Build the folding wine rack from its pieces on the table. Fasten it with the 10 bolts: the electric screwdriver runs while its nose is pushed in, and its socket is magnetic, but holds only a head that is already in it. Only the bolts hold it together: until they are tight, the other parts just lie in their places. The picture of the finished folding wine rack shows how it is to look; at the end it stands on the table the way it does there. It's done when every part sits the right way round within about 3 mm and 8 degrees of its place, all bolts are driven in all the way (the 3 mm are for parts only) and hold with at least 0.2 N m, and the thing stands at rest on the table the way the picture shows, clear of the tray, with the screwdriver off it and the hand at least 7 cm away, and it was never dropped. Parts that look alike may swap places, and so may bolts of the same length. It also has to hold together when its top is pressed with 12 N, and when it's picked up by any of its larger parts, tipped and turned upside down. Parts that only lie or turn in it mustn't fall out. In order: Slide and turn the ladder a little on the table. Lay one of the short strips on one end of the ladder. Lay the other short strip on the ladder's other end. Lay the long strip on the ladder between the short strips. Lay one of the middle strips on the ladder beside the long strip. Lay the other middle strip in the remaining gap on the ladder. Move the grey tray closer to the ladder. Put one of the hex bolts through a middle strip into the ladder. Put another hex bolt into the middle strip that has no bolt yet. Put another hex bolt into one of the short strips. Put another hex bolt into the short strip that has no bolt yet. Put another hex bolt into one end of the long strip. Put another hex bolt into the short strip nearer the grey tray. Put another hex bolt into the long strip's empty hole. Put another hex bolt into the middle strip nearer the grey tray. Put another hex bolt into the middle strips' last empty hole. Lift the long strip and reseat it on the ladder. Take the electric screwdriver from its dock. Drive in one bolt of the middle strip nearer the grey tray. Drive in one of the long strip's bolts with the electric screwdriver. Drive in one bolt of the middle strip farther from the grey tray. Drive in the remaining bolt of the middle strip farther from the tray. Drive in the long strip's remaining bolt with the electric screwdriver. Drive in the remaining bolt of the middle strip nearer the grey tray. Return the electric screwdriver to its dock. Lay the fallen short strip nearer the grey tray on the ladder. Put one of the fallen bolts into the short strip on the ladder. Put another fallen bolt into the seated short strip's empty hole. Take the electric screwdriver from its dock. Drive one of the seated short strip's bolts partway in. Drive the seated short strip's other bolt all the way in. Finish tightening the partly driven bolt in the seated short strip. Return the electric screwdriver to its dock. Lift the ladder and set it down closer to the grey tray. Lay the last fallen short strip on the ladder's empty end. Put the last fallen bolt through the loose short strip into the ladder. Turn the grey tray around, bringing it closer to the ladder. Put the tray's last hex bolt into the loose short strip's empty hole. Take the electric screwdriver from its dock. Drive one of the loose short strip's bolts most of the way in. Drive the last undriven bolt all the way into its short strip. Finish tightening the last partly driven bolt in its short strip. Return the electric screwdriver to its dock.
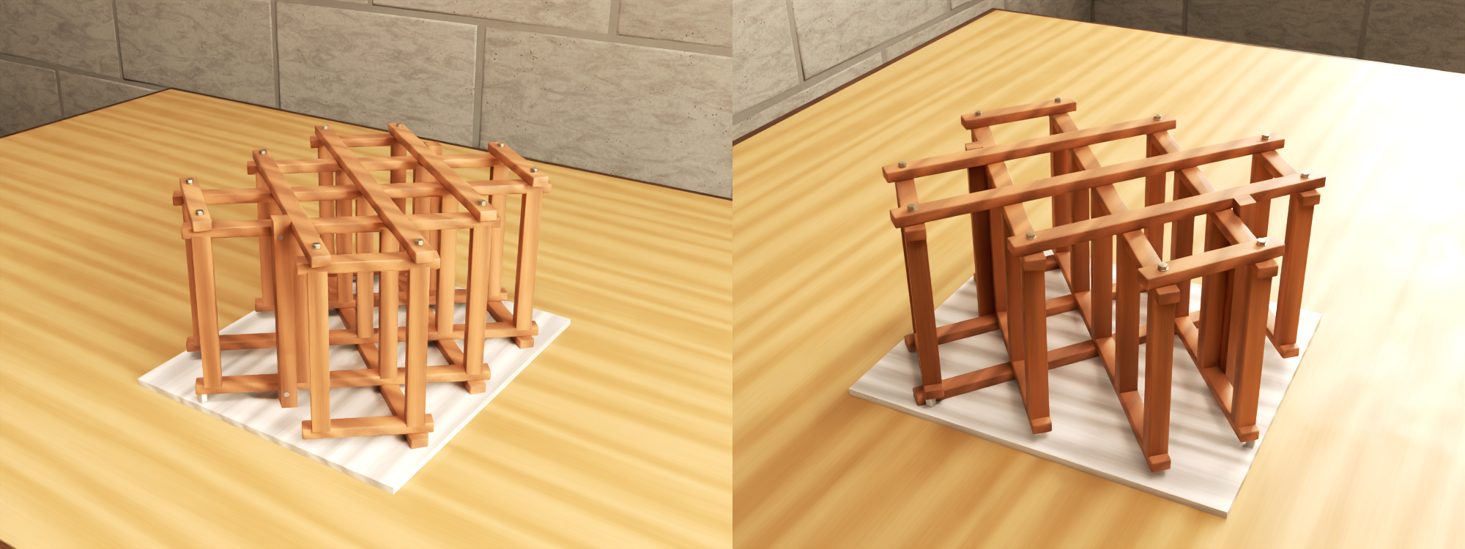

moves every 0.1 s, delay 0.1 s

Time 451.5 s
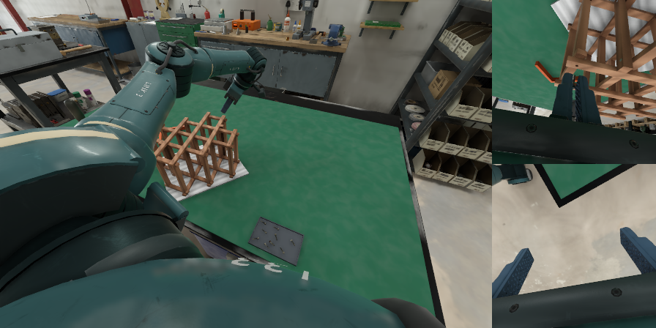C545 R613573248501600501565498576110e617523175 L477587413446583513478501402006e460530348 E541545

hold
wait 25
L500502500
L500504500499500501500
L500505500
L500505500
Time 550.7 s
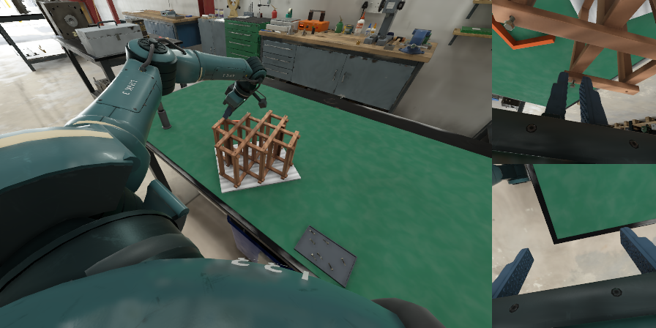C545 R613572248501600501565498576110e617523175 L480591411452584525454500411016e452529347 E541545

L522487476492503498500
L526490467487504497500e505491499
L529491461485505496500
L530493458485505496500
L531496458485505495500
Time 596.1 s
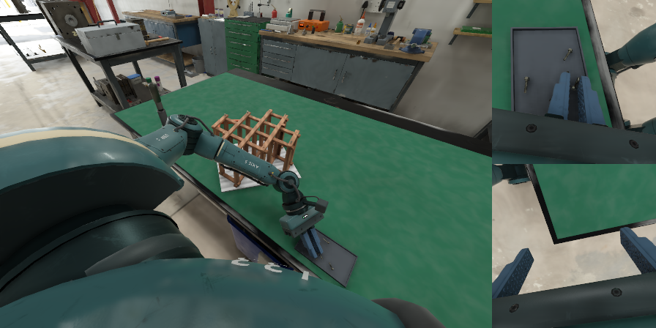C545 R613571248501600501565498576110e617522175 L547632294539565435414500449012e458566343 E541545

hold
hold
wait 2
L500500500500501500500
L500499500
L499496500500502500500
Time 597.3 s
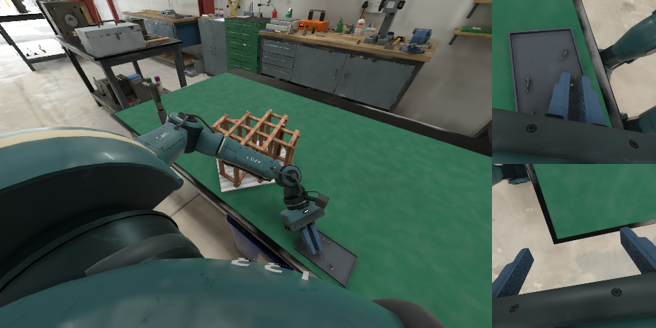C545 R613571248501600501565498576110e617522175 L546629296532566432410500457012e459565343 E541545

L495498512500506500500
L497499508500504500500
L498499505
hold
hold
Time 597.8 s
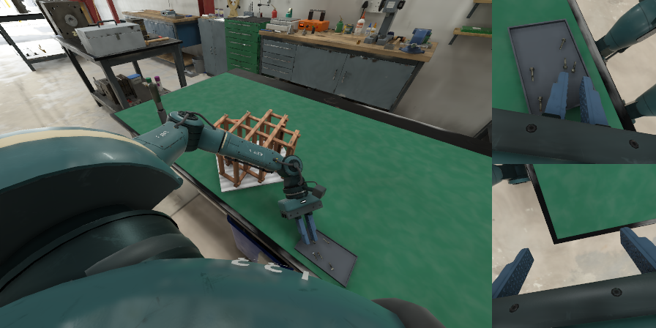C545 R613571248501600501565498576110e617522175 L544628301525566429406500466016e459564343 E541545

hold
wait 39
L500500499500501500484
L501501496
L502502492500503500500
L502503486500505500500
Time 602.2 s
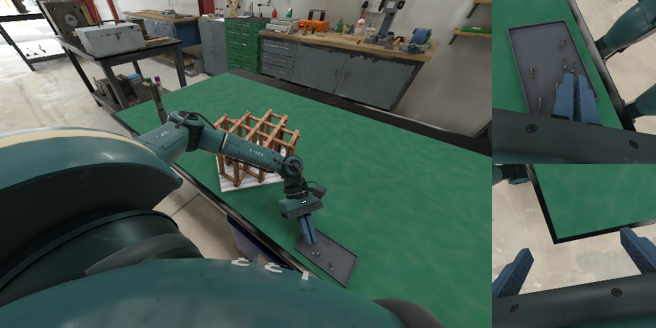C545 R613571248501600501565498576110e617522175 L544628301525566429406500467004e460564343 E541545

L502504484500505500500
L502506486
L502506491
L502505495
hold
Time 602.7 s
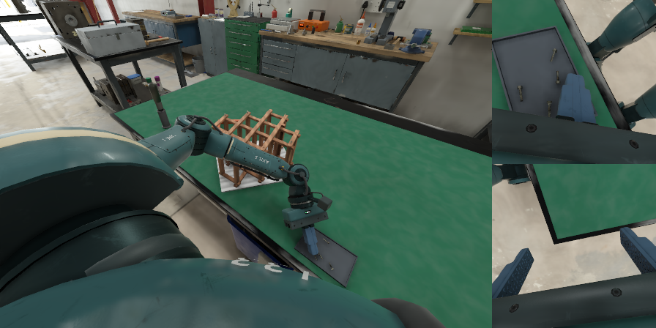C545 R613571248501600501565498576110e617522175 L545630294521566427404499472000e464566342 E541545

L500501500
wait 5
L500501500
L500503500
L500504500
L500503500
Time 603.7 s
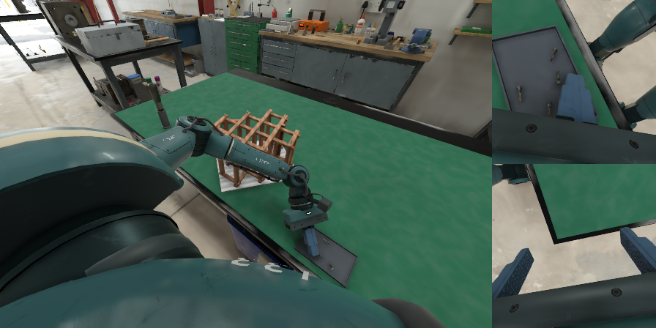C545 R613571248501600501565498576110e617522175 L545631294521566428404500472000e464567342 E541545

L500503500
L500503500
L500503500
L500503500
L500503500
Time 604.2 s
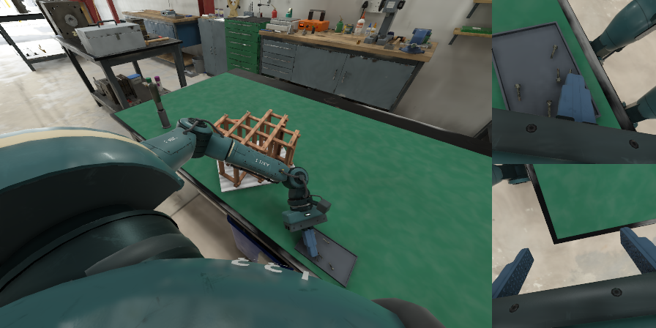C545 R613571248501600501565498576110e617522175 L545633294521566427404500472000e464568342 E541545

L500500500
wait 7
L500500499
L500500498
L501500497
L501500497
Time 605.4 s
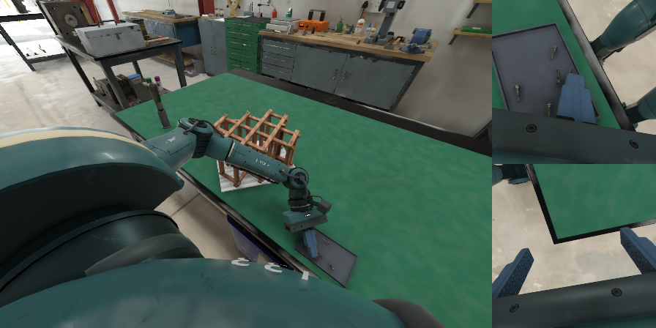C545 R613571248501600501565498576110e617522175 L545633294521566428404500472000e464568342 E541545

L501500496
L501500496
hold
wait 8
L500499500
L500498500
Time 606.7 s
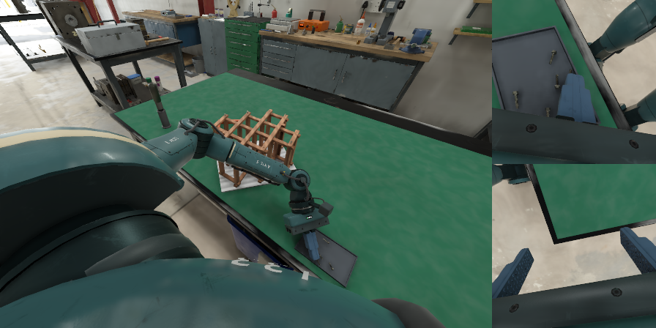C545 R613571248501600501565498576110e617522175 L546633292521566428404500472000e465568341 E541545

L500496501
L499493502
L499492505
L499492510
L499493514500501499516
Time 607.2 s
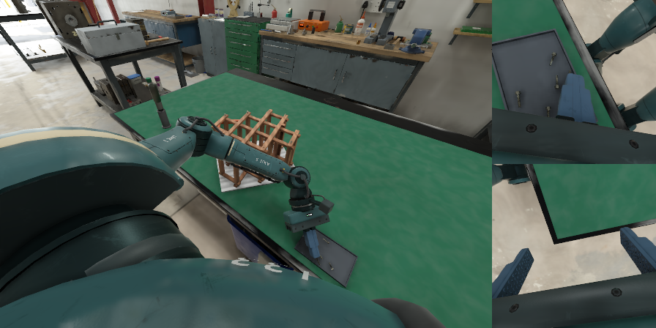C545 R613571248501600501565498576110e617522175 L545631293521566428404500472000e464567342 E541545

L499494515
L499496513
L499498509
L499499505
hold
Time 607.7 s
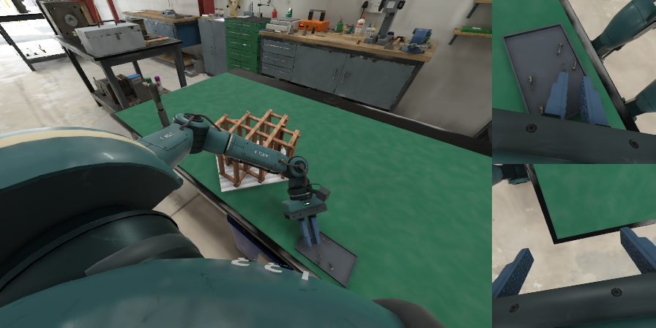C545 R613571248501600501565498576110e617522175 L545628299521566427404501473016e463565343 E541545

hold
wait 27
L500500500500500500503
L501501499
L502501496500500500495
L503502490500501500500
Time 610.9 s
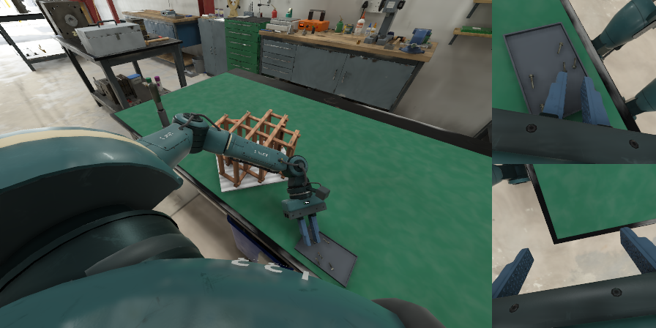C545 R613571248501600501565498576110e617522175 L545628300521566427404500473019e463565343 E541545

L504503485500503501500
L505505484500504501500
L506506485500503500500
L504507488
L502507492
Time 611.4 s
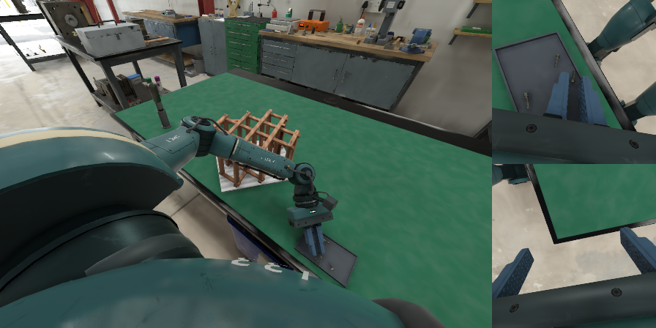C545 R613571248501600501565498576110e617522175 L547630293517566427403500477014e467567342 E541545

L501505496
L501503498
hold
hold
hold
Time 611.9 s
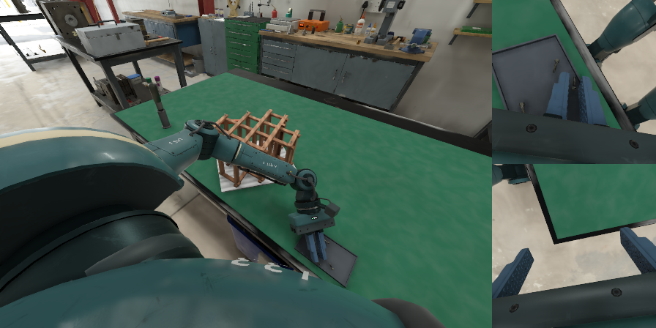C545 R613571248501600501565498576110e617522175 L548632291517566426403500477014e469569341 E541545

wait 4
L500501500
L500502500
L500503500
L500503500
L500500500
hold
hold
hold
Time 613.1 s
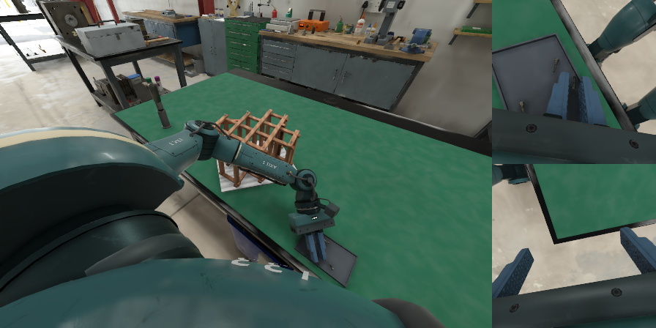C545 R613571248501600501565498576110e617523175 L548632291517566426403500477014e469569341 E541545

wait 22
L500500500
L500499501
L499498501500500500496
L498498500
L497499499
hold
L500500500
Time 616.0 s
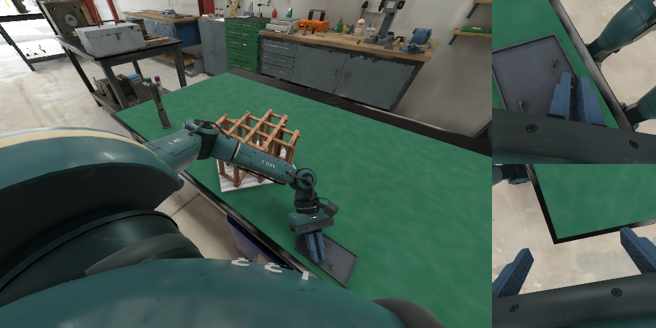C545 R613571248501600501565498576110e617522175 L547631291517566426403500477010e468568341 E541545

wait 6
L500501500
L500503500
L500504500
L500504500
L500500500
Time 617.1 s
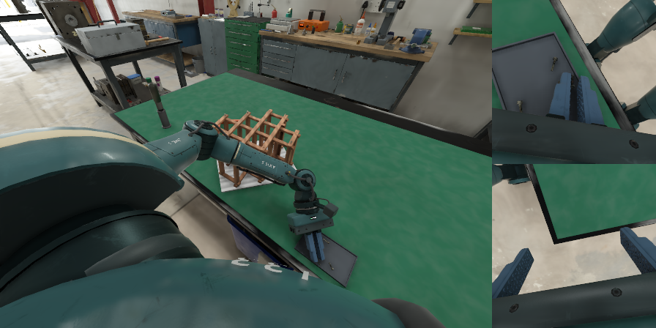C545 R613571248501600501565498576110e617523175 L547632291517565426403500477010e468569341 E541545

hold
hold
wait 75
L500500500
L500498500500499500500
L500496501500497500500
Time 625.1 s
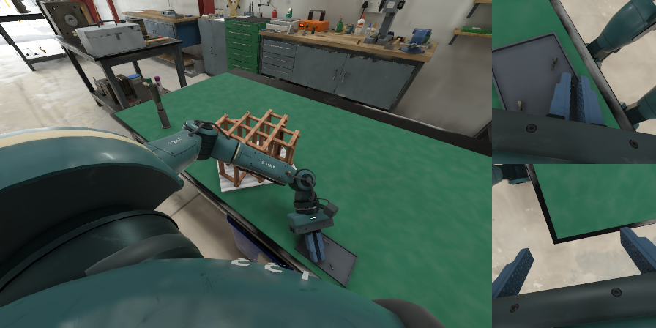C545 R613571248501600501565498576110e617522175 L547632291517565426403500477010e468569341 E541545

L500493503500494500500
L500491507500491500500
L499492513500489500500
L498494517500488500506
L498497519500489500500
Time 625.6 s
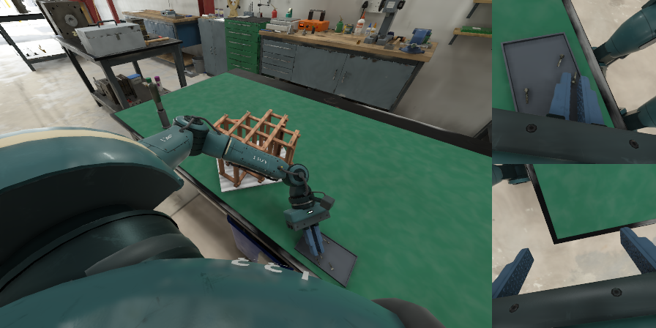C545 R613571248501600501565498576110e617522175 L547629294526566429406500465010e462567342 E541545

L498498517500491500500
L498499512499494500500
L499500506499497500500
hold
hold
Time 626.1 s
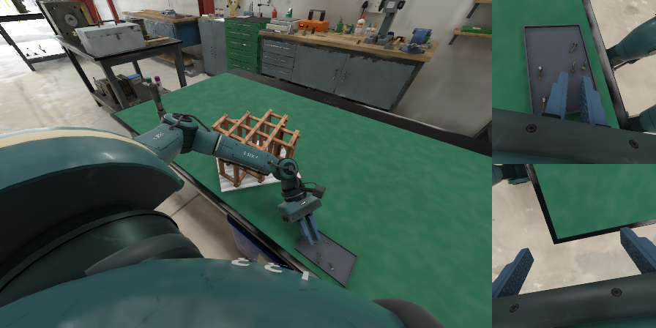C545 R613571248501600501565498576110e617522175 L546628301536565433412499452016e456565343 E541545

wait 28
L500500500500500500503
L501500498
L503501495501499500495
L506503490
L508505486
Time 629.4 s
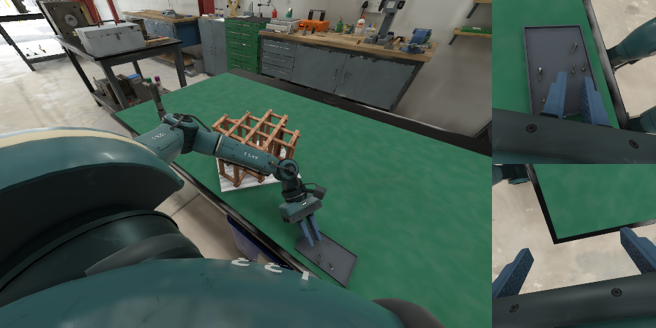C545 R613571248501600501565498576110e617522175 L546628300536566434412500452018e456565343 E541545

L508507486
L506508489
L503507494
L501505498
hold
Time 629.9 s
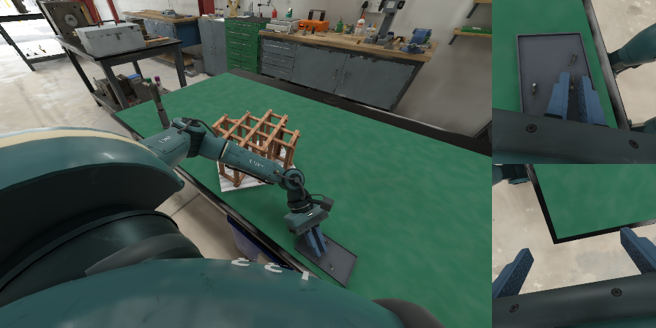C545 R613571248501600501565498576110e617522175 L550631294536566434412500452013e461568342 E541545

hold
L500500500
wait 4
L500501500
L500502500
L500503500
hold
